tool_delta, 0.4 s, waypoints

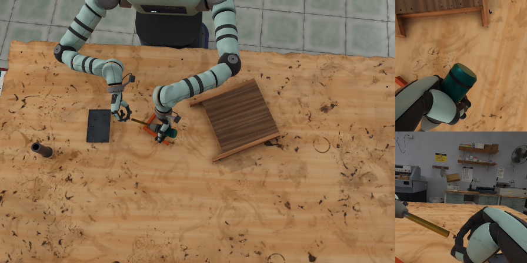R -271 1349 399, 52 68 -52, -49 -26 -83, 0, tips 15 34 90, 16 43 91, 5 36 58. L -144 1319 306, -43 39 -81, -29 -91 -28, 0, tips 15 -44 99, 20 -44 104, 4 -34 99. Base. Camera 1466, 1 97 25, 100 -1 0

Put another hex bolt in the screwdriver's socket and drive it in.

R508499502500501500500t500502499i500498499m500500501 L500500499500500500500t510484490i496519490m500501500
